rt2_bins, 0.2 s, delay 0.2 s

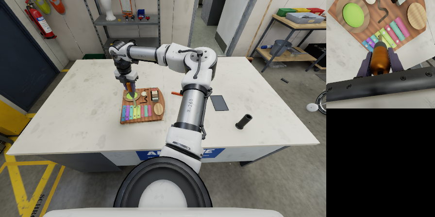R 765 189 202, 0 -1 -100, -34 -94 1, 34. Base. Head 0 52. Camera 245 0 683, 62 0 -79, 0 -100 0

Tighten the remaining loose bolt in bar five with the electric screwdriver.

0 128 126 127 128 128 128 255 128 128 128 128 128
